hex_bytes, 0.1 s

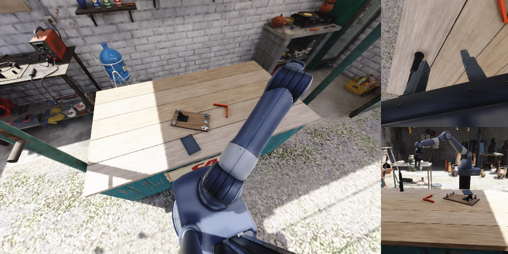R 508 562 611, 7 99 15, -88 -1 47, 56. Base. Camera 1604, 0 82 57, 100 0 0

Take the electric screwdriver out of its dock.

7CF78F7DF8228078667E8800800800
